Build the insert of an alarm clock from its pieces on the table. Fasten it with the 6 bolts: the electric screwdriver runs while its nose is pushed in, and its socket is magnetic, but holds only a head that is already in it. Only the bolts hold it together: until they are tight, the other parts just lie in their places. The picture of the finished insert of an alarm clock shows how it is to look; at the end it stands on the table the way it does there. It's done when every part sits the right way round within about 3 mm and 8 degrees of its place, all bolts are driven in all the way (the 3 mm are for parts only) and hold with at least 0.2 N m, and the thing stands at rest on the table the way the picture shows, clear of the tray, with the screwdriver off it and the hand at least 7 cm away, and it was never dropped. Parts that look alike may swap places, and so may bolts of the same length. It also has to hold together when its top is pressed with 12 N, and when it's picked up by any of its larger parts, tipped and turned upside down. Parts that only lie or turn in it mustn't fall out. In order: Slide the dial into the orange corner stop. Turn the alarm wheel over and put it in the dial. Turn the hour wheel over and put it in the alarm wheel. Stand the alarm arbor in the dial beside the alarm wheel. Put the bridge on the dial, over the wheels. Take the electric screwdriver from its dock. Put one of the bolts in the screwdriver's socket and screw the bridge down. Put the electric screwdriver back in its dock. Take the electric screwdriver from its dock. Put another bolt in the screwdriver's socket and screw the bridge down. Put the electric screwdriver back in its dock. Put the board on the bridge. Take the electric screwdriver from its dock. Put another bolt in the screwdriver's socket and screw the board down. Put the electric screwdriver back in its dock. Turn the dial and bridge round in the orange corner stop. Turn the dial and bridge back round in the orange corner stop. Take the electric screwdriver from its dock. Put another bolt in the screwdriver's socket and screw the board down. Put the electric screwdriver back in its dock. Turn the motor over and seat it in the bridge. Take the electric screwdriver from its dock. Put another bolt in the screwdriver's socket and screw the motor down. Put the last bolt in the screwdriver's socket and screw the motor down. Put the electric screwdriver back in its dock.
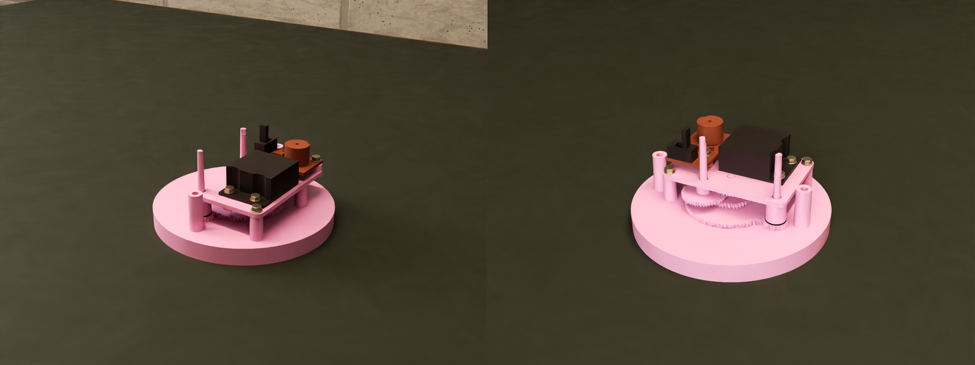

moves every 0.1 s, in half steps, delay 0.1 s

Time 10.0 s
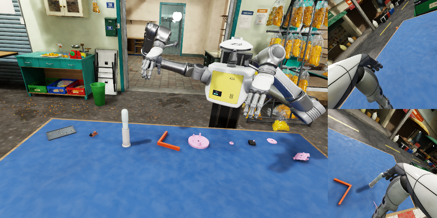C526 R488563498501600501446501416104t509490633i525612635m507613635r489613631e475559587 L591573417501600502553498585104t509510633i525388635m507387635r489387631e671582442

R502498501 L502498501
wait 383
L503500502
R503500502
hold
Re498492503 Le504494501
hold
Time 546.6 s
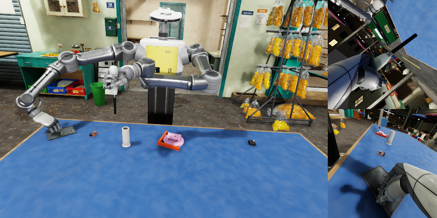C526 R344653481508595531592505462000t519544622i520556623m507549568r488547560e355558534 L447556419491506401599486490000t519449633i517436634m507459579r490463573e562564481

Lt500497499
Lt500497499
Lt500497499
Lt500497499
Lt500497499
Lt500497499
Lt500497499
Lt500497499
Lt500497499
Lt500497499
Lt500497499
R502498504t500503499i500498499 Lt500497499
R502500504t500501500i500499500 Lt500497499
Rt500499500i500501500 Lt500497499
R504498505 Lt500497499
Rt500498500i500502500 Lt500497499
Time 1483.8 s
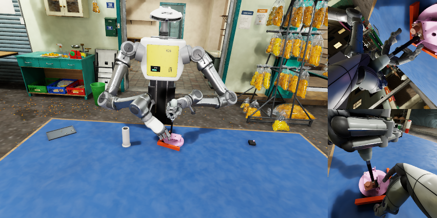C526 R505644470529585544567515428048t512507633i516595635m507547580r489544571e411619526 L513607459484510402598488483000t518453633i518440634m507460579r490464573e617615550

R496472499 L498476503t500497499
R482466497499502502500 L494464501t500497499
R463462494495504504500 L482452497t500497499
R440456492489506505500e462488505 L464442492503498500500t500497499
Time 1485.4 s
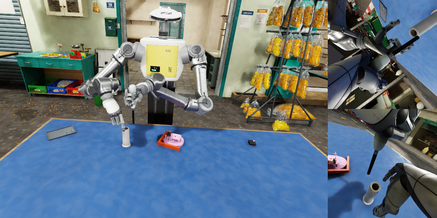C526 R443622458519598506544496410053t511503634i516598635m507547580r489544571e374606544 L460586444498515401599487496000t518453633i518440634m507460579r490464573e562611508

R403488481484514509500 L473516493502498501500t500497499e475494494
R407496483484514509500 L490508500t500497499
R409504487483512510500 Lt500497499
R416510490484510509500 L503498502t500497499
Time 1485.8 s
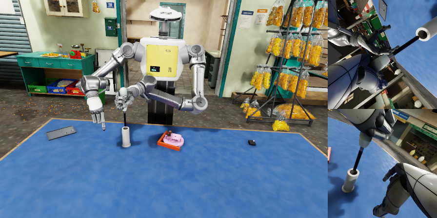C526 R422621453514599493536488407053t511503634i516598635m507547580r489544571e366602554 L452589442500515401599487498000t518453633i518440634m507460579r490464573e556609506

R428512491488510506500 Lt500497499
R450510494491508506500 Lt500497499
R470506498 Lt500497499
R487502501496502502500 Lt500497499
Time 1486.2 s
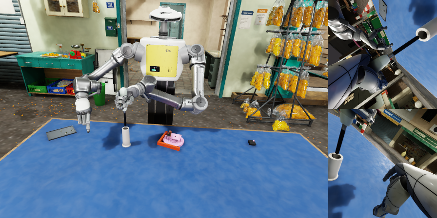C526 R406623450508598483530481406053t511503634i516598635m507547580r489544571e363602562 L452589442499515401599487497000t518453633i518440634m507460579r490464573e556609506

Lt500497499
R503498502 Lt500497499
Lt500497499
Lt500497499
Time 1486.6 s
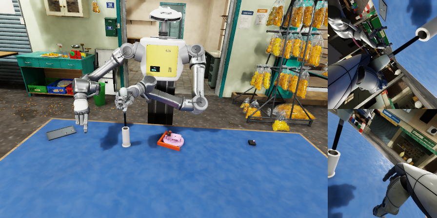C526 R404624450507598481529480407053t511503634i516598635m507547580r489544571e363602563 L452589442499515401599487497000t518453633i518440634m507460579r490464573e556610506

Lt500497499
Lt500497499
Lt500497499
Lt500497499
Lt500497499
Lt500497499
Lt500497499
Lt500497499
Lt500497499
Lt500497499
Lt500497499
Lt500497499
Lt500497499
Lt500497499
L502498501t500497499
L502502501t500497499
L504508501t500497499
L504516501t500497499
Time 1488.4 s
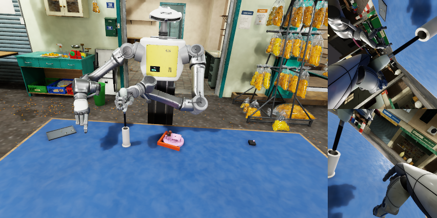C526 R404624450507598481529480407053t511503634i516598635m507547580r489544571e363602563 L452590442499515401599487497000t518453633i518440634m507460579r490464573e556610506

L504518501t500497499
L502518504502500501500t500497499
L502514504t500497499
L502510501t500497499
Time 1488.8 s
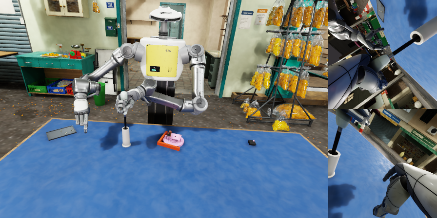C526 R404624450507598481529480407053t511503634i516598635m507547580r489544571e363602563 L452594442499516401599487497000t518453633i518440634m507460579r490464573e557612508

L502506501t500497499
Lt500497499
Lt500497499
Lt500497499
Lt500497499
Lt500497499
Lt500497499
Lt500497499
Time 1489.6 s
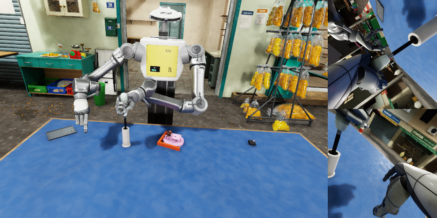C526 R404624450507598481529480407053t511503634i516598635m507547580r489544571e363602563 L452596442499516401599487497000t518453633i518440634m507460579r490464573e557613509

L502502501t500497499
L502510501t500497499
L502524501t500497499
L500538503t500497499
L500550503t500497499
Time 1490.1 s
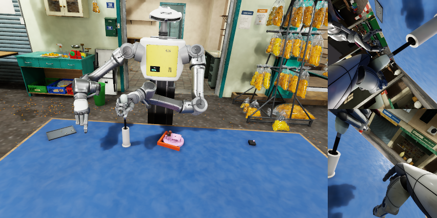C526 R404624450507598481529480407053t511503634i516598635m507547580r489544571e363602563 L452599441499516401599487497000t518453633i518440634m507460579r490464573e557614511

L504554501t500497499
L506552502t500497499
L503544502t500497499
L502532504t500497499
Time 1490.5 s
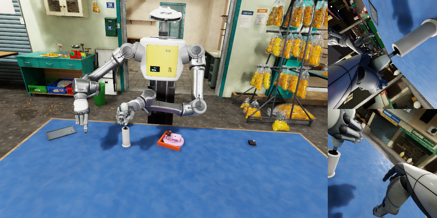C526 R404624450507598481529480407053t511503634i516598635m507547580r489544571e363602563 L452610441500516401599487497000t518453633i518440634m507460579r490464573e558619517

L500518503t500497499
L500508503t500497499
L500502503t500497499
Lt500497499
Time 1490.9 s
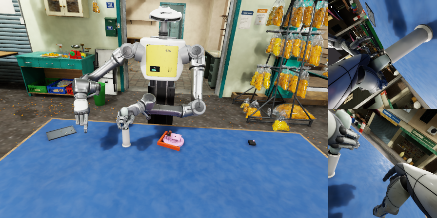C526 R404624450507598481529480407053t511503634i516598635m507547580r489544571e363602563 L452616441499515401599487497000t518453633i518440634m507460579r490464573e557621519

Lt500497499
Lt500497499
Lt500497499
Lt500497499
Lt500497499
L503500502t500497499
L503502502t500497499
L503504502t500497499
